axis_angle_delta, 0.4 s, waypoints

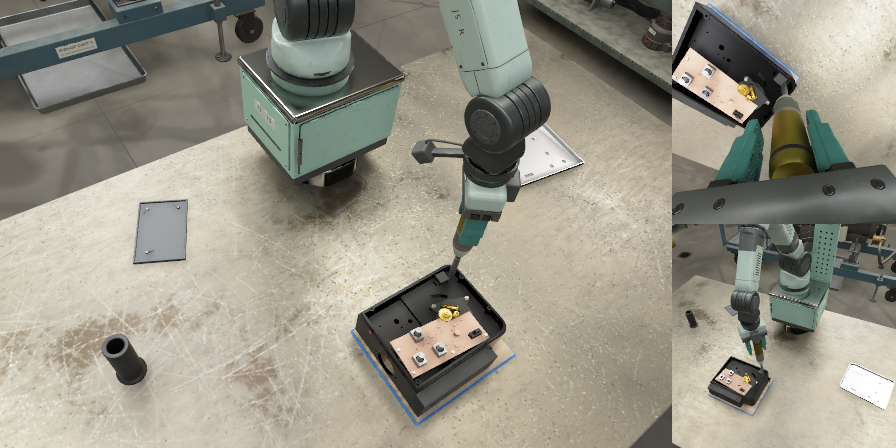R 426 -17 233, 3 10 -99, -73 68 5, 47. Camera 662 -489 829, -46 40 -80, 57 82 8

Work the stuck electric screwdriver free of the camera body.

position: 0.3 -0.1 0.0; rotation: 0.00 0.00 1.00 6.0; gripper: 4.6
